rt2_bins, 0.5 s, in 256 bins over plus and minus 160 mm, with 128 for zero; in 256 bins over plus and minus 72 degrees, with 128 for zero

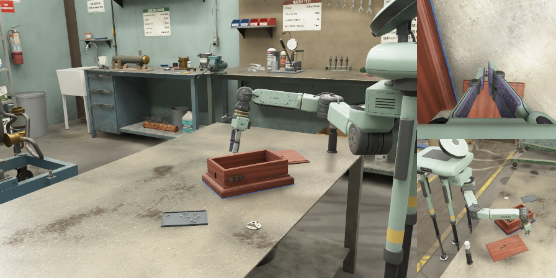R 829 -156 833, 11 23 -97, 73 -68 -8, 6. Base. Camera -55 1309 1359, 55 -79 -27, -82 -57 -3

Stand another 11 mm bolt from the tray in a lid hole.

0 138 73 106 101 146 120 254 128 128 128
